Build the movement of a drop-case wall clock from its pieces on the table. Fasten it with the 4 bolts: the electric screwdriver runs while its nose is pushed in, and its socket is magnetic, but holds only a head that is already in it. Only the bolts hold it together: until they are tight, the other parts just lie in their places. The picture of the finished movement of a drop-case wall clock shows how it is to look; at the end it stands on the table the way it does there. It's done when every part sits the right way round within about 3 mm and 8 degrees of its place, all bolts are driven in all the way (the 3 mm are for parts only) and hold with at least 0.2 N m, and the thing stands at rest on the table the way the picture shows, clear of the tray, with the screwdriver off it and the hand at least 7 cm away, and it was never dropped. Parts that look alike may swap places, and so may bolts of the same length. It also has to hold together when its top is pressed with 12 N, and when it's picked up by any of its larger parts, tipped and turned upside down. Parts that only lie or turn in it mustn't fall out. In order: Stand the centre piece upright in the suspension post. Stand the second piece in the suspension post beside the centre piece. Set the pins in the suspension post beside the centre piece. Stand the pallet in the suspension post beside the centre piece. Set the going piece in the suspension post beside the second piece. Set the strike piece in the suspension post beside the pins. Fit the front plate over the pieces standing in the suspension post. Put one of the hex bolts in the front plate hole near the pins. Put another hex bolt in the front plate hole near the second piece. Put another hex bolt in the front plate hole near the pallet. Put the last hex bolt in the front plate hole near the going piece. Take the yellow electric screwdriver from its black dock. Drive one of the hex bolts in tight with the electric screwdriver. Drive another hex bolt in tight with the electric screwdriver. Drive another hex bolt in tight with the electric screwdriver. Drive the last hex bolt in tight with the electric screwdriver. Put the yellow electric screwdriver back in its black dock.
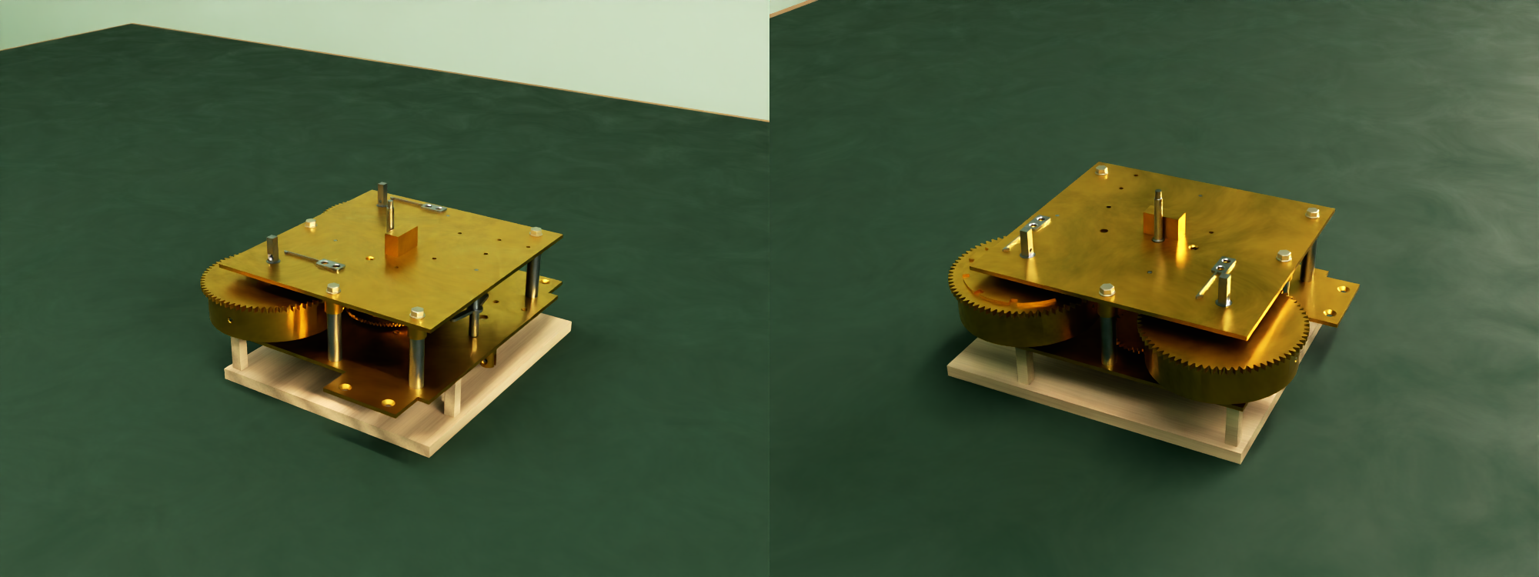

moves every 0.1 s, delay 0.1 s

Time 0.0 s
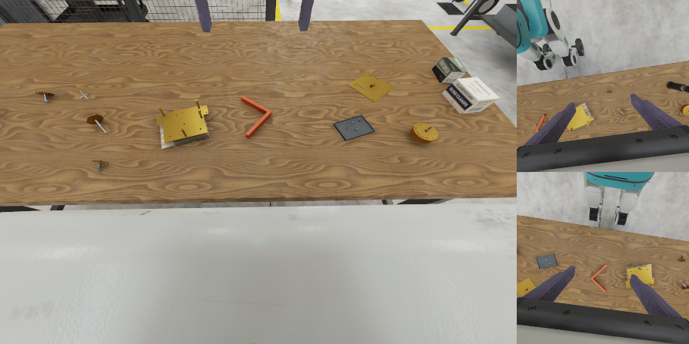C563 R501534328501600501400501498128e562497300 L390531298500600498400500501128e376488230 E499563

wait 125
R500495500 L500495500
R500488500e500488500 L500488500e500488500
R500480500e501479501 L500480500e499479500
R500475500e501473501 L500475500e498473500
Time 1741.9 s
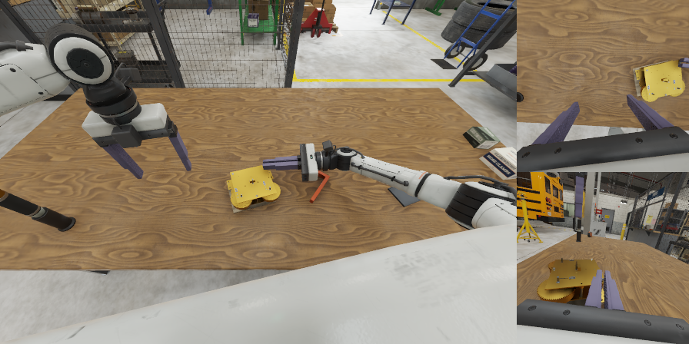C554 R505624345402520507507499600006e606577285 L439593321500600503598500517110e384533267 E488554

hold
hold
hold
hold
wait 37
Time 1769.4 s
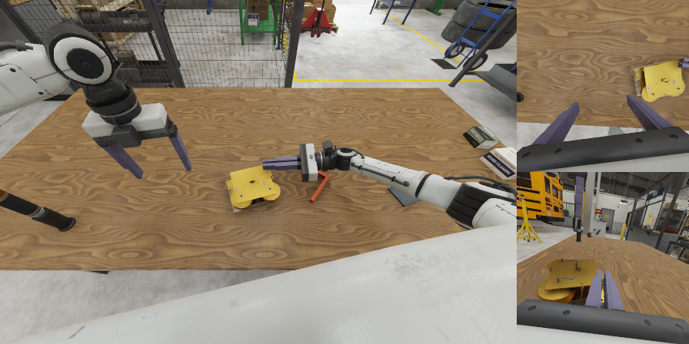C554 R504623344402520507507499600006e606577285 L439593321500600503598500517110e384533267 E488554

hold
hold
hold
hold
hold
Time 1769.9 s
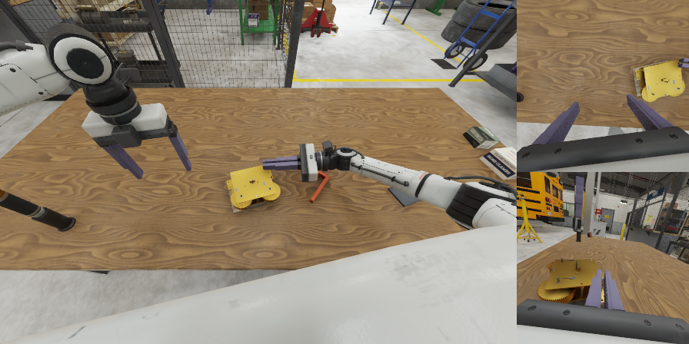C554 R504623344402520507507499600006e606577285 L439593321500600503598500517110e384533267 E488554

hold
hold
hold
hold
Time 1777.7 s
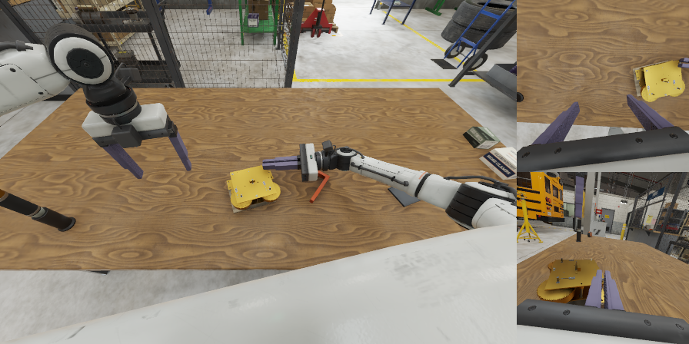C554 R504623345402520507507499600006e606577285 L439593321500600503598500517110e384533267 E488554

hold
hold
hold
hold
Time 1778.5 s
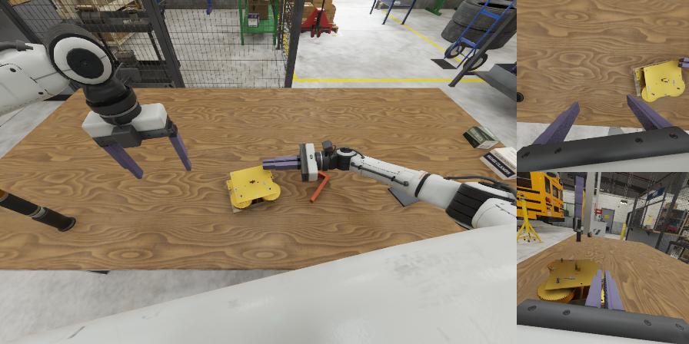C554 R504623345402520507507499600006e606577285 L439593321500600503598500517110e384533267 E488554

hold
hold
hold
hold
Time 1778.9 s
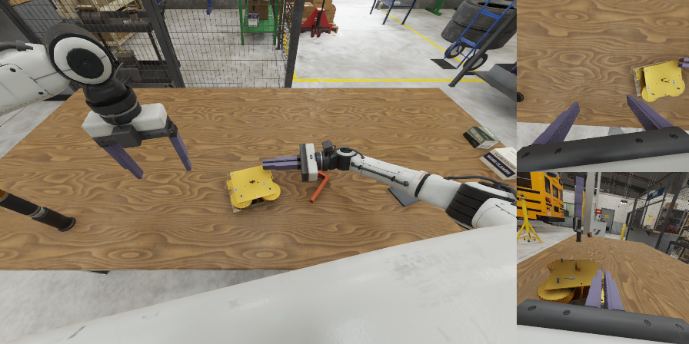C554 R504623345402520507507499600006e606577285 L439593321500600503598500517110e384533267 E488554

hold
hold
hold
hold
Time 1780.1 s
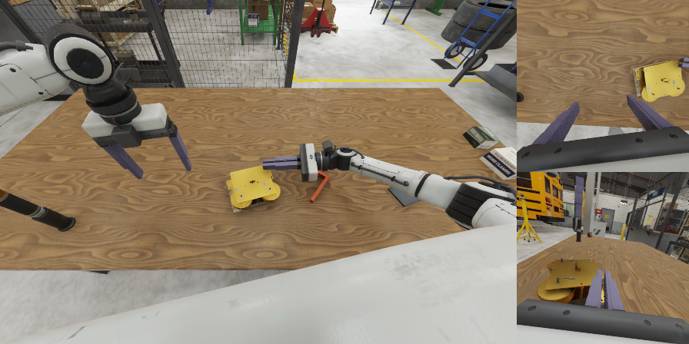C554 R504623345402520507507499600006e606577285 L439593321500600503598500517110e384533267 E488554

hold
hold
hold
hold
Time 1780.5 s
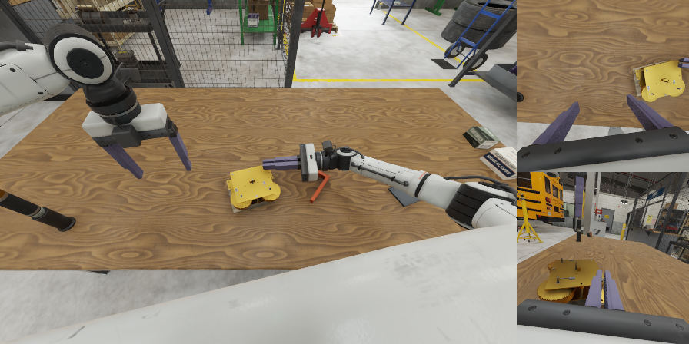C554 R504623345402520507507499600006e606577285 L439593321500600503598500517110e384533267 E488554

hold
hold
hold
hold
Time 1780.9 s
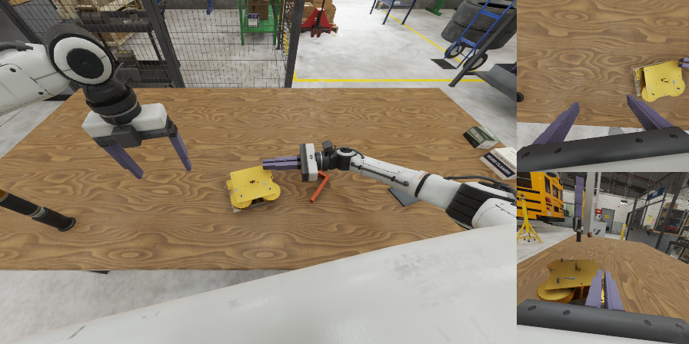C554 R504623345402520507507499600006e606577285 L439593321500600503598500517110e384533267 E488554

hold
hold
hold
hold
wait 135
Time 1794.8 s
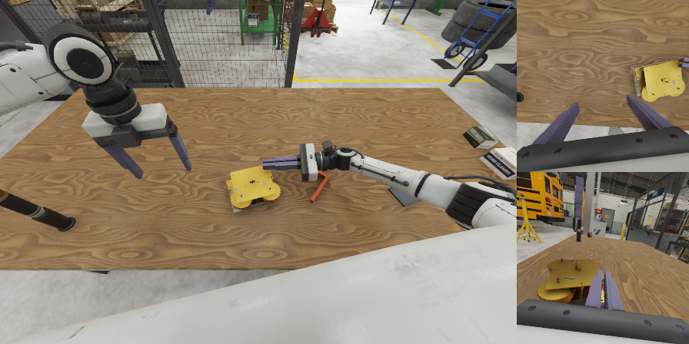C554 R504623345402520507507499600006e606577285 L439593321500600503598500517110e384533267 E488554

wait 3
R500499501
R499500501
R499500501
hold
R499500500
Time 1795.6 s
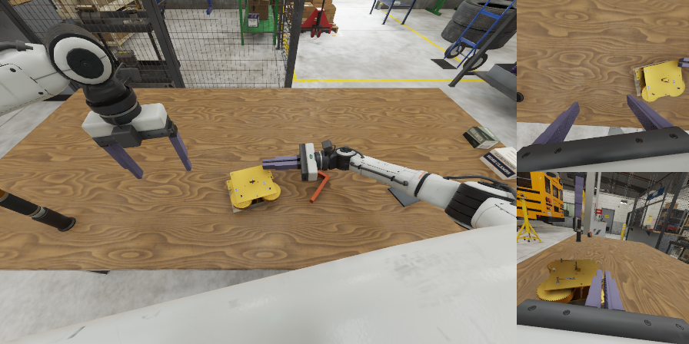C554 R504623345402520507507499600006e605577285 L439593321500600503598500517110e384533267 E488554

R499500499
R500500499
hold
hold
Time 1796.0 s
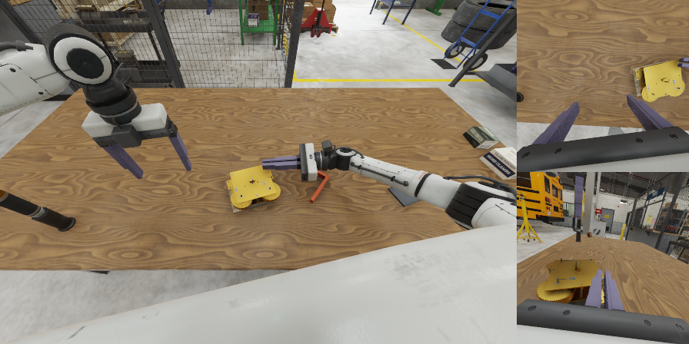C554 R504623345402520507507499600006e606577285 L439593321500600503598500517110e384533267 E488554

R501501500
hold
hold
hold
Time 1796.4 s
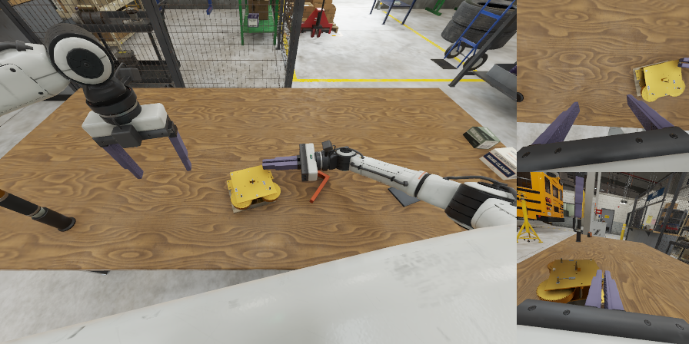C554 R504623345402520507507499600006e606578285 L439593321500600503598500517110e384533267 E488554

hold
hold
hold
hold
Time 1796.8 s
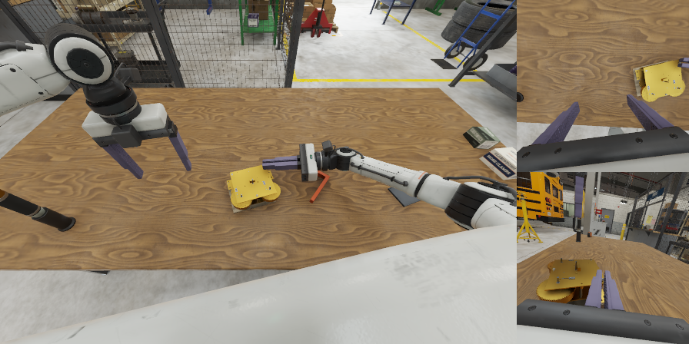C554 R504624345402520507507499600006e606578285 L439593321500600503598500517110e384533267 E488554

hold
hold
hold
hold
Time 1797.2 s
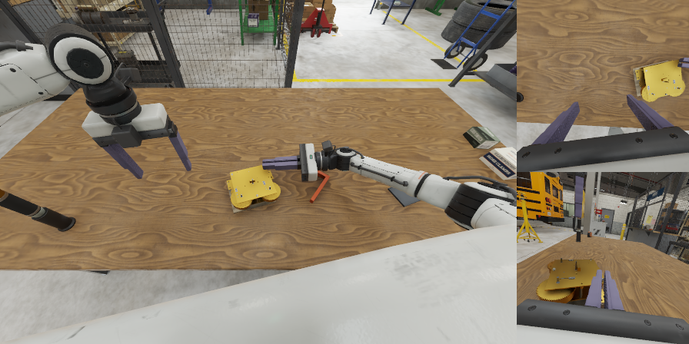C554 R504624345402520507507499600006e606578285 L439593321500600503598500517110e384533267 E488554

hold
hold
hold
hold
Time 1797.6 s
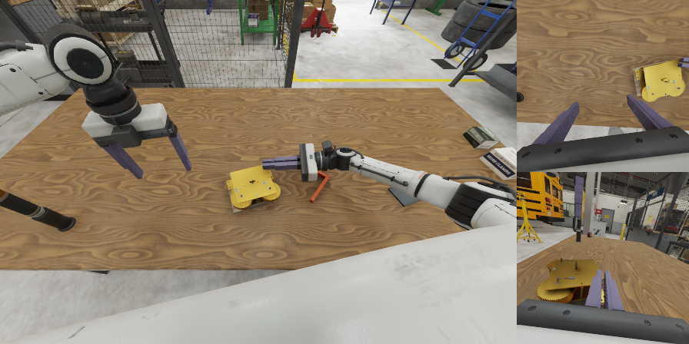C554 R504624345402520507507499600006e606578285 L439593321500600503598500517110e384533267 E488554

hold
hold
hold
hold
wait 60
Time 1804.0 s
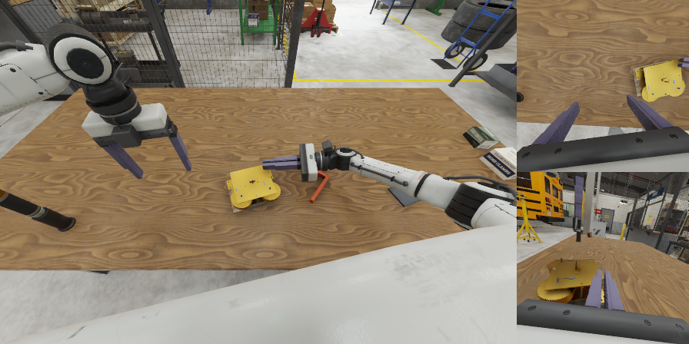C554 R504624345402520507507499600006e606578285 L439593321500600503598500517110e384533267 E488554

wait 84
R500500501500500500515
R500500501500500500506
hold
hold
hold
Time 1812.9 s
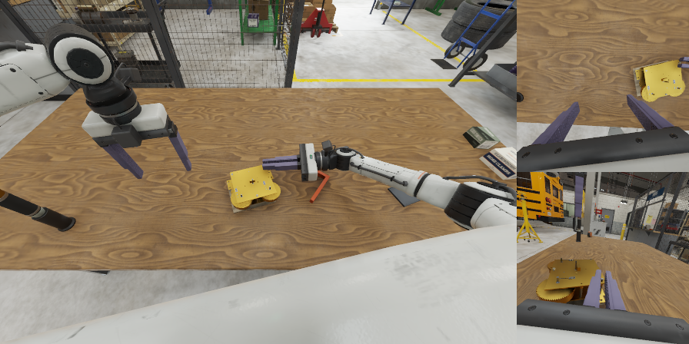C554 R504624345402520507507499600021e605578285 L439593321500600503598500517110e384533267 E488554

hold
hold
hold
hold
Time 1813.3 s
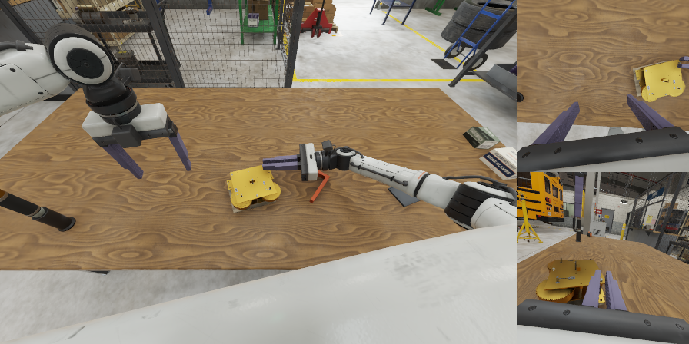C554 R504624345402520507507499600012e605578285 L439593321500600503598500517110e384533267 E488554

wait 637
R500500499
hold
R500500499500500500488
hold
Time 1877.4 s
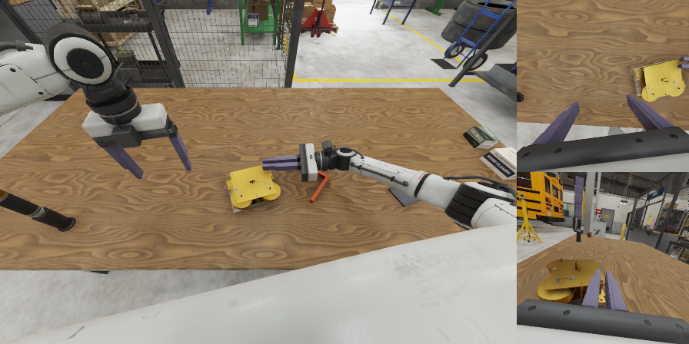C554 R504624345402520507507499600012e606577285 L439593321500600503598500517110e384533267 E488554

hold
hold
hold
hold
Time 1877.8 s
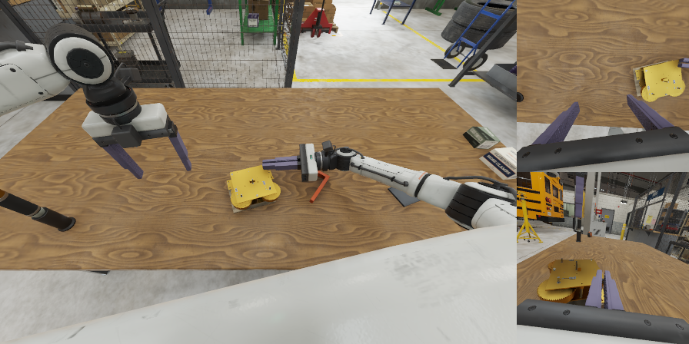C554 R504624344402520507507499600006e606577285 L439593321500600503598500517110e384533267 E488554

hold
hold
hold
hold
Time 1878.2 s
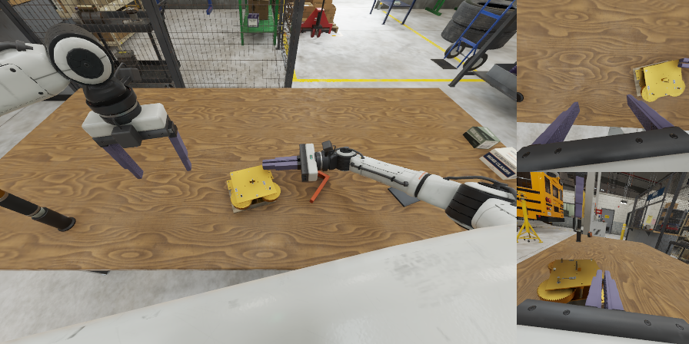C554 R504624344402520507507499600006e606577285 L439593321500600503598500517110e384533267 E488554

hold
hold
hold
hold
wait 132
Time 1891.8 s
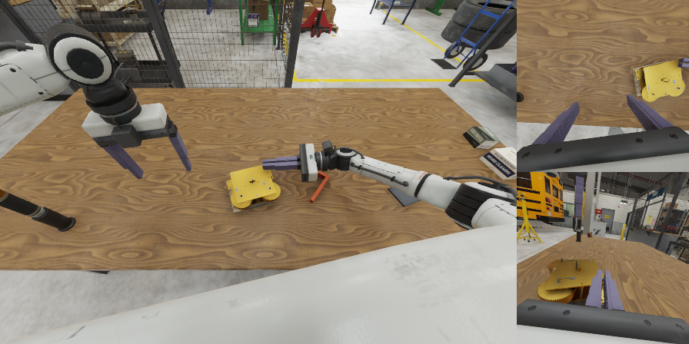C554 R504624344402520507507499600006e606577285 L439593321500600503598500517110e384533267 E488554

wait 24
R500501500499500499500
R500501500499500497500
R500501499499500496500
R500501499498500496500
R500500499497500496500
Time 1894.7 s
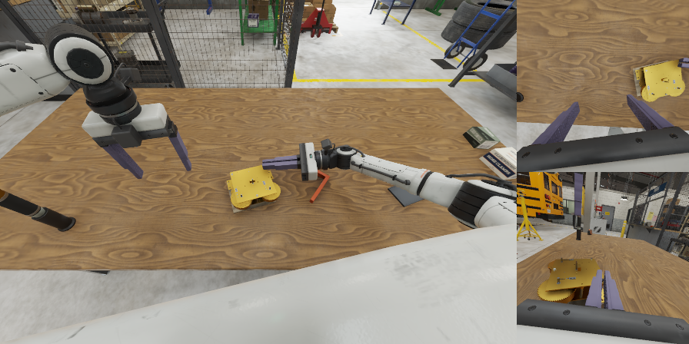C554 R504624345403524507507501600006e607575286 L439593321500600503598500517110e384533267 E488554

R500500499497500495500
R501500499498499495500
R501501499498499496500
R501501499498500497500
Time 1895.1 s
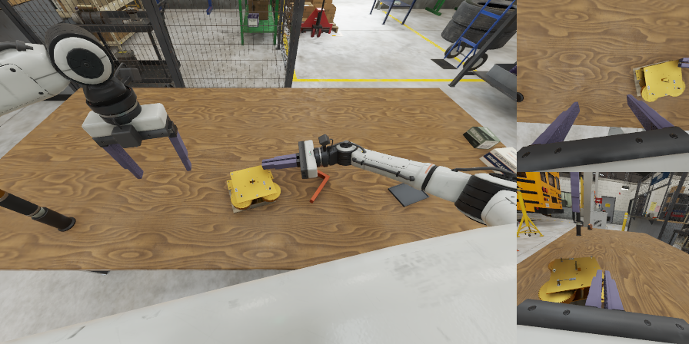C554 R504624344405531505507504600006e608572288 L439593321500600503598500517110e385533267 E488554

hold
R500501500
hold
hold
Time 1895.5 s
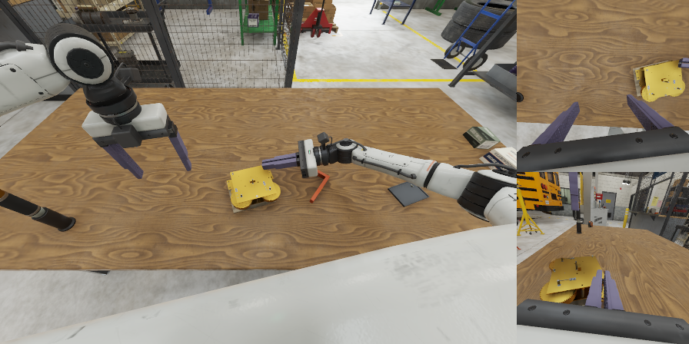C554 R504624344406533505507505600006e608571288 L439593321500600503598500517110e384533267 E488554

R500501500
hold
hold
hold
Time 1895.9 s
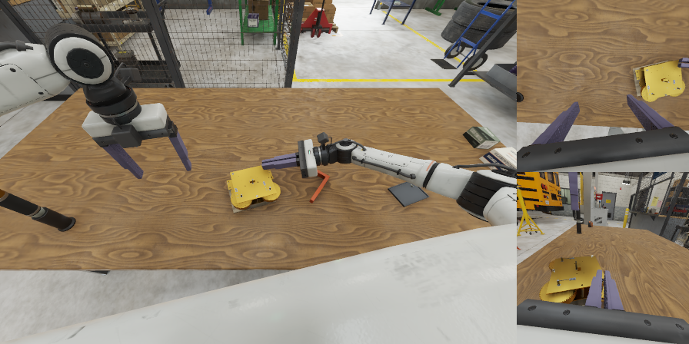C554 R504624345406533505507505600006e608571288 L439593321500600503598500517110e384533267 E488554

hold
hold
hold
hold
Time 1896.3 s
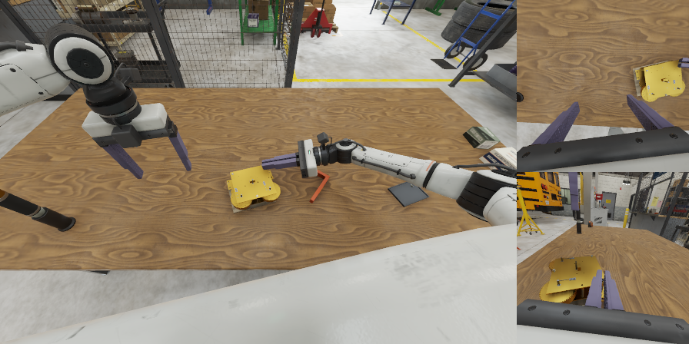C554 R504624345406533505507505600006e608571288 L439593321500600503598500517110e384533267 E488554

hold
hold
hold
hold
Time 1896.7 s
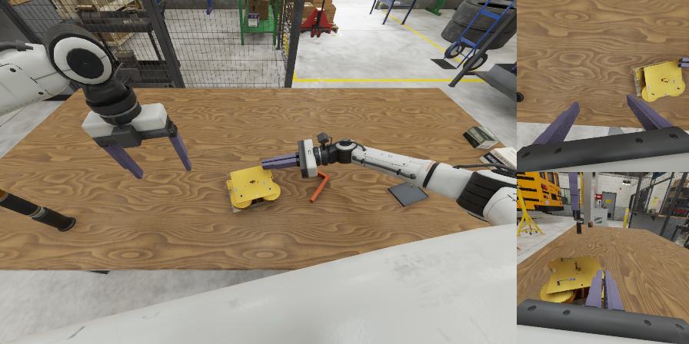C554 R504624345406533505507505600006e608571288 L439593321500600503598500517110e384533267 E488554

hold
hold
hold
hold
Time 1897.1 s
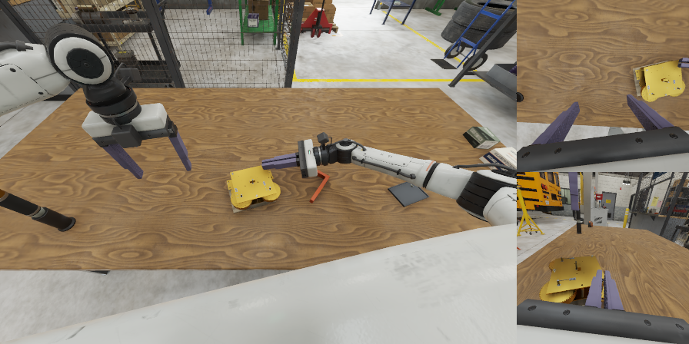C554 R504624345406533505507505600006e608571288 L439593321500600503598500517110e384533267 E488554

hold
hold
hold
hold
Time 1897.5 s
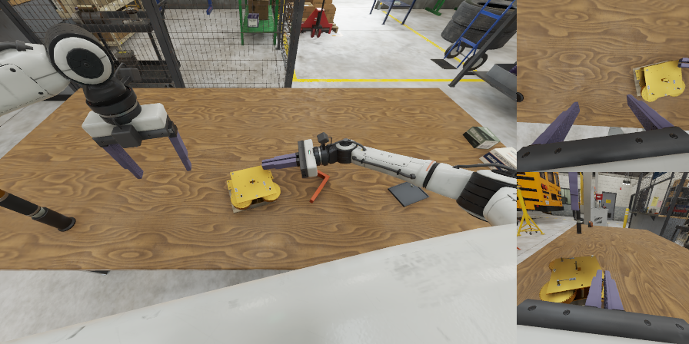C554 R504624345406533505507505600006e608571288 L439593321500600503598500517110e384533267 E488554

hold
hold
hold
hold
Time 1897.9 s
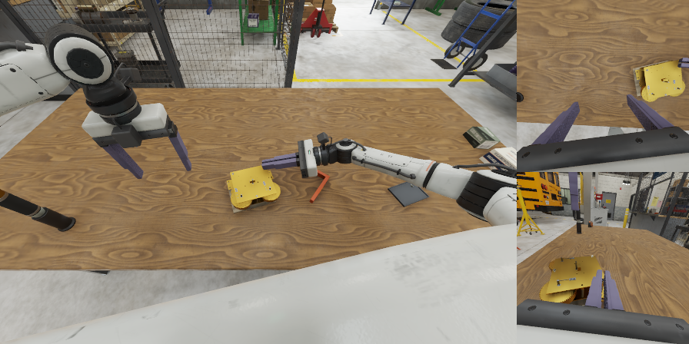C554 R504624345406533505507505600006e608571288 L439593321500600503598500517110e384533267 E488554

hold
hold
hold
hold
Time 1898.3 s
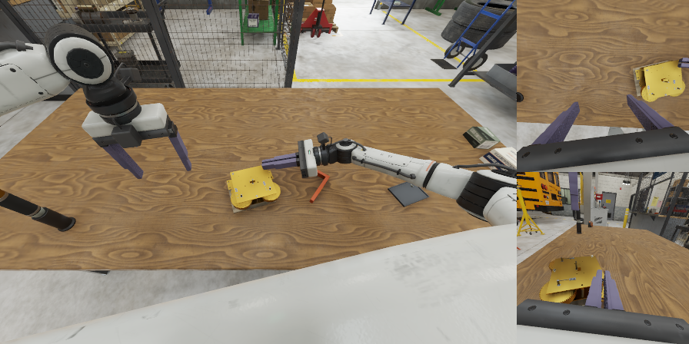C554 R504624345406533505507505600006e608571288 L439593321500600503598500517110e384533267 E488554

hold
hold
hold
hold
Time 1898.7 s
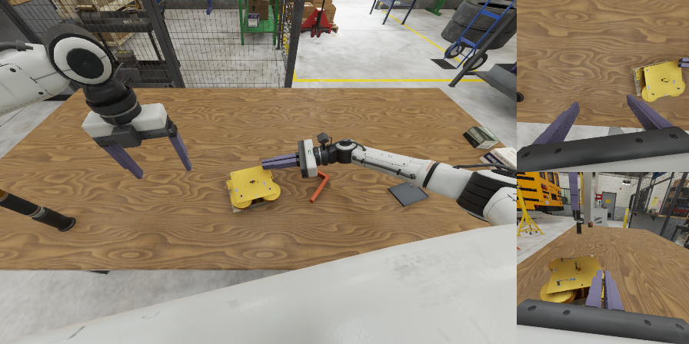C554 R504624345406533505507505600006e608571288 L439593321500600503598500517110e384533267 E488554

hold
hold
hold
hold
hold
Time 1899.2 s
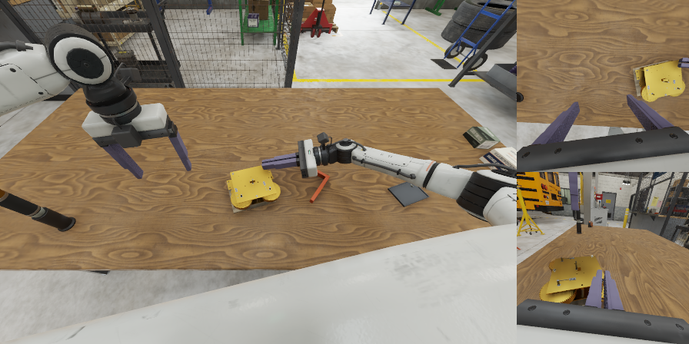C554 R504624345406533505507505600006e608571288 L439593321500600503598500517110e384533267 E488554

hold
hold
hold
hold
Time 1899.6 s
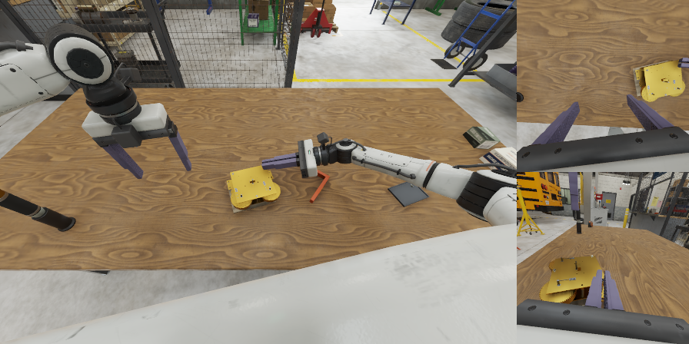C554 R504624345406533505507505600006e608571288 L439593321500600503598500517110e384533267 E488554

hold
hold
hold
hold
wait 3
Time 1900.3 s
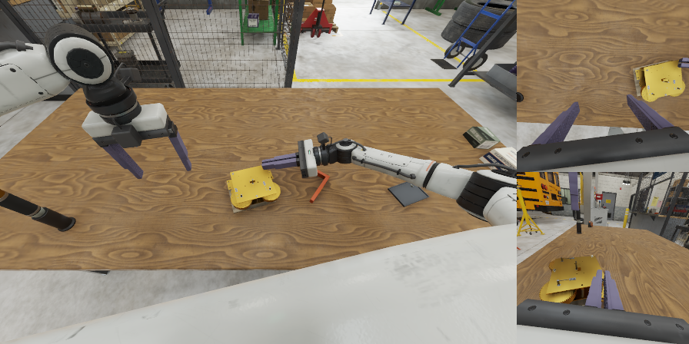C554 R504624345406533505507505600006e608571288 L439593321500600503598500517110e384533267 E488554

hold
hold
hold
hold
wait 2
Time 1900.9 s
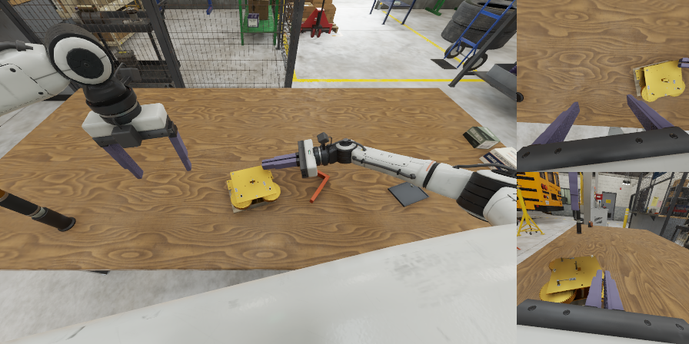C554 R504624345406533505507505600006e608571288 L439593321500600503598500517110e384533267 E488554

hold
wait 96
R500501500500500499514
R500501500500500499506
hold
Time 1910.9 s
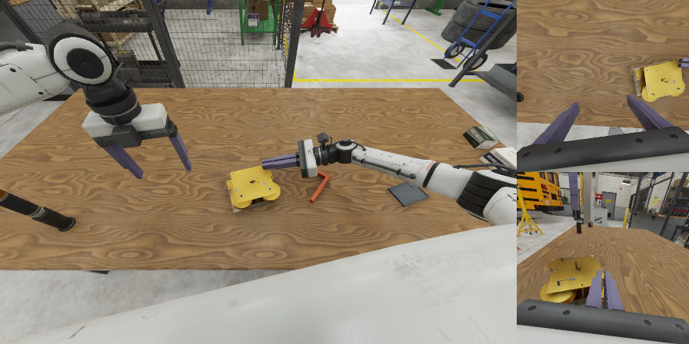C554 R504624345406533505507505600006e608571288 L439593321500600503598500517110e384533267 E488554

hold
hold
R500500500
hold
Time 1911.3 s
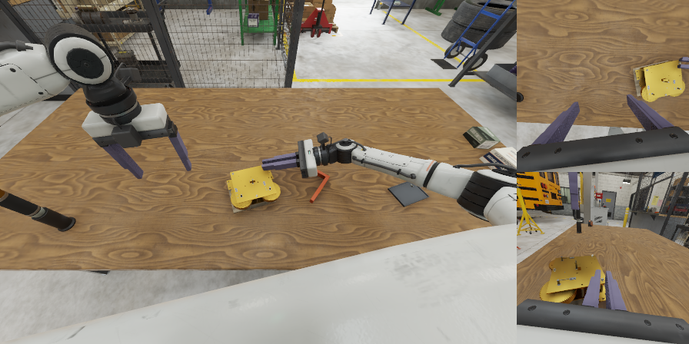C554 R504624344406533505507505600012e608571288 L439593321500600503598500517110e384533267 E488554

hold
hold
hold
hold
